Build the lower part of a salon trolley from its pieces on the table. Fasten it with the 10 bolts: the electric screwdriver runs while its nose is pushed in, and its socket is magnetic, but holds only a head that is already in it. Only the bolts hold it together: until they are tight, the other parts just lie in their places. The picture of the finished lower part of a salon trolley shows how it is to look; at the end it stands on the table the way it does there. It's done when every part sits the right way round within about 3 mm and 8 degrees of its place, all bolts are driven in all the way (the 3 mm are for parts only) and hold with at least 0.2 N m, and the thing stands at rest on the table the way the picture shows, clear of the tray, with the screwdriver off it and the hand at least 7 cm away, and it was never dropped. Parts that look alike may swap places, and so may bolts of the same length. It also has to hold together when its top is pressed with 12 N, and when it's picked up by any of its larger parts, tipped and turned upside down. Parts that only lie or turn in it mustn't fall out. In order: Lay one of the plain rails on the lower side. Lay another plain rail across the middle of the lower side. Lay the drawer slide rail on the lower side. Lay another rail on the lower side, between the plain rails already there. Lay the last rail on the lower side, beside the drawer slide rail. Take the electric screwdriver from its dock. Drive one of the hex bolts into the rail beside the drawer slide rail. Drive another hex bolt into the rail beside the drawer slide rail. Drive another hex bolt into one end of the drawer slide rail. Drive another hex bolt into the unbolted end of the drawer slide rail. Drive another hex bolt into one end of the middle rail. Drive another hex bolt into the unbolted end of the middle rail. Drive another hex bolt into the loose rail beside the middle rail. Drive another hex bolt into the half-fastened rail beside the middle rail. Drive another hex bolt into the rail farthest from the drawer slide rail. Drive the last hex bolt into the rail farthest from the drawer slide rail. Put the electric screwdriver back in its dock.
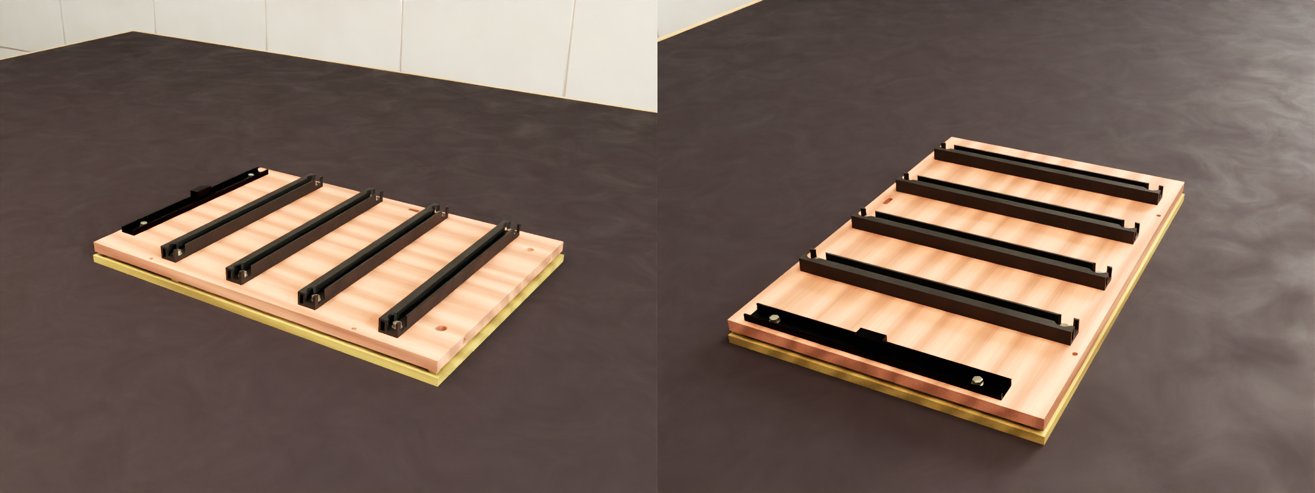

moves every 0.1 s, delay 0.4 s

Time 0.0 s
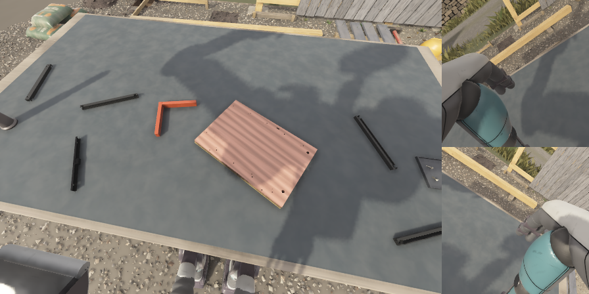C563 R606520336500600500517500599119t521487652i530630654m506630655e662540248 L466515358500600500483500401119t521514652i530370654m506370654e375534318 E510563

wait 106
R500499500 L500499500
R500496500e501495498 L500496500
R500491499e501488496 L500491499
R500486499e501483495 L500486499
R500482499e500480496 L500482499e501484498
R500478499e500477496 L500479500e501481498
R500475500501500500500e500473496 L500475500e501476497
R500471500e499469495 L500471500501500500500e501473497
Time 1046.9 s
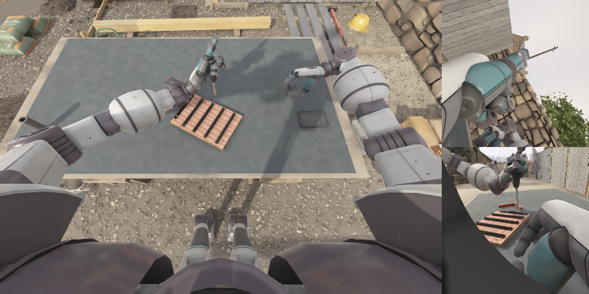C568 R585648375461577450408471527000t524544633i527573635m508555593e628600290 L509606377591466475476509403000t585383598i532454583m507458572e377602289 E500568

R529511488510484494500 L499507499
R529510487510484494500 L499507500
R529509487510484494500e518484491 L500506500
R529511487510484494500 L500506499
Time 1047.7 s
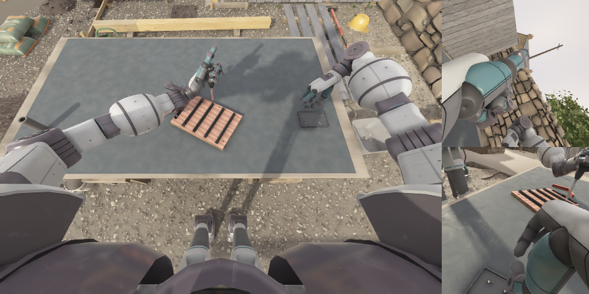C568 R612657365495594467404487476000t524544633i527573635m508555593e639591286 L507613376591468475476508403000t585383598i532454583m507458572e378603288 E500568

R517519493505492497500 L501506500
R510521497503496498500 L500505500
R504518500 L500504500
R501512499500499499500 L500502500
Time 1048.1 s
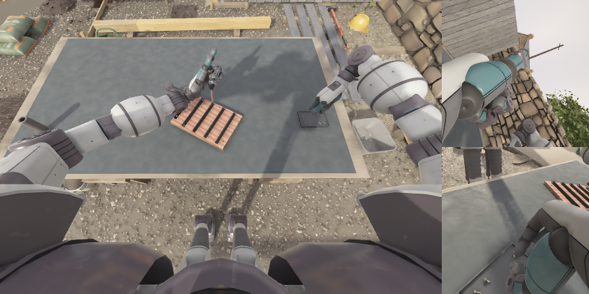C568 R624662361507598480410497457000t524544633i527573635m508555593e644588281 L507616376592468475476508403000t585383598i532454583m507458572e378604287 E500568

R500507499
hold
hold
hold
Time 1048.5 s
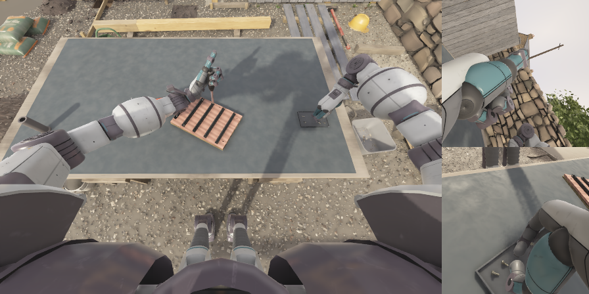C568 R629671360511598486413502451000t524544633i527573635m508555593e644590279 L507618376592468475476508403000t585383598i532454583m507458572e379605287 E500568

hold
hold
hold
hold
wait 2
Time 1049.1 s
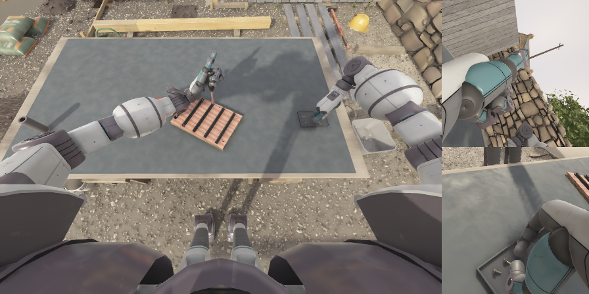C568 R629672360511598486413503450000t524544633i527573635m508555593e644590280 L507618376592468475476508403000t585383598i532454583m507458572e379605287 E500568

hold
hold
hold
hold
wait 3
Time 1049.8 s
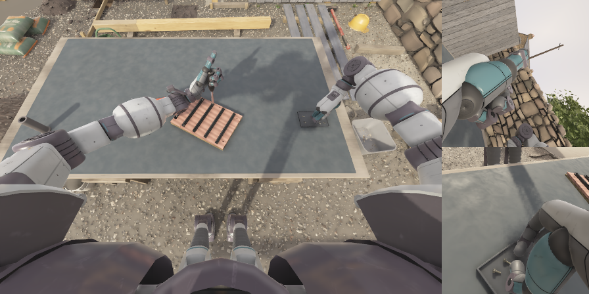C568 R629672360511598486413503450000t524544633i527573635m508555593e644590280 L507618376592468475476508403000t585383598i532454583m507458572e379605287 E500568

hold
hold
hold
hold
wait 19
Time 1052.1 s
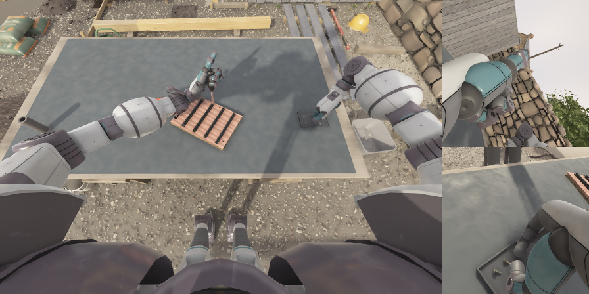C568 R629672360511598486413503450000t524544633i527573635m508555593e644590280 L507618376592468475476508403000t585383598i532454583m507458572e379605287 E500568

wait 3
L500500500
L501502500
L501503500
L501504499
L501503499
L501503499
L500502500
L499502500
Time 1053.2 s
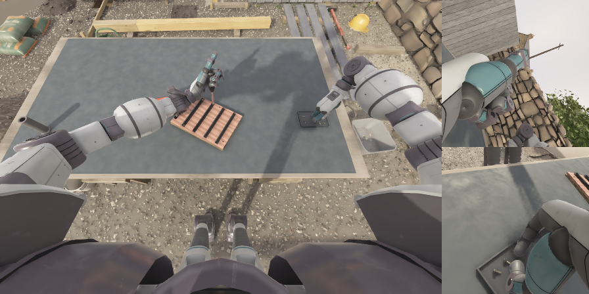C568 R629672360511598486413503450000t524544633i527573635m508555593e644590280 L508619376592468475476508403000t585383598i532454583m507458572e380605287 E500568

L499502500
L500499500
hold
hold
